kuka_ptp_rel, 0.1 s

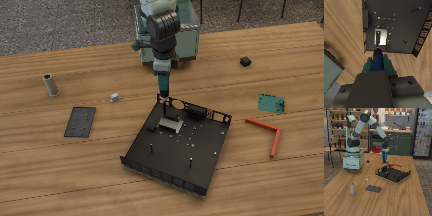R joints 41 30 43 124 -33 38 -48, 382 -69 225, -1 -1 -100, 96 -29 -1, 32. Camera 1050 -164 892, -64 8 -76, 15 99 -2

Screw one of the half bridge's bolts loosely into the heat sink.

GRIP(0.1)
